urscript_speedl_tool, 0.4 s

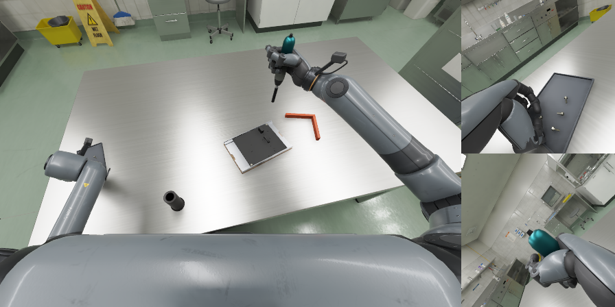R 94 294 489, -100 -2 5, 5 -1 100, 0, tips 38 59 105, 24 38 69, 6 36 69, -13 33 63. L -543 610 269, 2 98 19, 100 -1 -9, 1, tips 18 -34 107, 25 -59 109, 6 -44 75, -13 -40 66. Base. Head 0 60. Camera 612, 0 87 50, 100 0 0

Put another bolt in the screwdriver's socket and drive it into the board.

speedl(in_tool([0.000, 0.000, 0.000, 0.00, 0.00, 0.00]), a=5) # right
rq_move(255) # right
set_thumb([0.000, 0.000, 0.000]) # right
set_index([0.000, 0.000, 0.000]) # right
set_middle([0.000, 0.000, 0.000]) # right
set_ring([0.000, 0.000, 0.000]) # right
speedl(in_tool([0.000, 0.000, 0.006, 0.00, 0.00, 0.00]), a=5) # left
rq_move(255) # left
set_thumb([0.002, -0.011, -0.003]) # left
set_index([0.000, 0.008, -0.003]) # left
set_middle([0.000, 0.000, -0.006]) # left
set_ring([0.000, -0.001, -0.005]) # left
set_base([0.000, 0.000, 0.000])
set_head([0.00, 0.00])
